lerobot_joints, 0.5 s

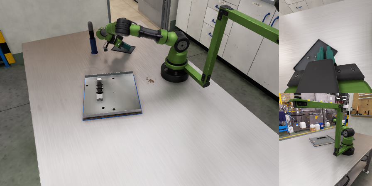R joints 14 69 -56 88 -145 -87 -39, 146 -365 32, -78 0 -62, 0 100 0, 11. Camera 634 802 752, -33 -66 -67, -90 44 0
{"j1.pos": 13.7, "j2.pos": 69.1, "j3.pos": -56.5, "j4.pos": 87.6, "j5.pos": -145.0, "j6.pos": -87.4, "j7.pos": -38.8, "grip.pos": 12}

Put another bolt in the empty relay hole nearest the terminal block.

{"j1.pos": 13.4, "j2.pos": 72.2, "j3.pos": -56.7, "j4.pos": 84.5, "j5.pos": -145.4, "j6.pos": -92.3, "j7.pos": -35.2, "grip.pos": 12}
